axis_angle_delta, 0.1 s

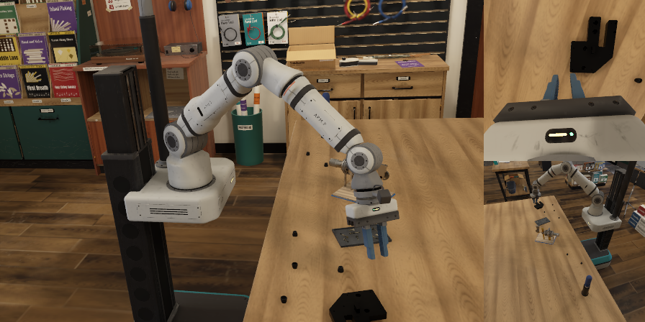R 637 -389 112, 15 -30 -94, -90 -43 -1, 22. Base. Camera 559 -1391 758, -21 90 -38, 98 20 -7

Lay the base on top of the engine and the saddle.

position: -2.1 -4.8 -1.7; rotation: 0.87 0.39 -0.31 9.4
